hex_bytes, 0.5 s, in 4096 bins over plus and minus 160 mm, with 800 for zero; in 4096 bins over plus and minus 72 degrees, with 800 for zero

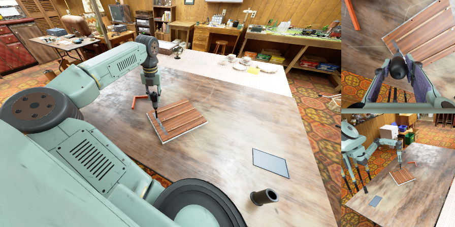R -88 387 478, 0 100 0, 100 0 -6, 36. Base. Head 28 47. Camera 1338, 0 73 68, 100 0 0

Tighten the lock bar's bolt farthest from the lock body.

7FB80183B800800800FFF800800800800800
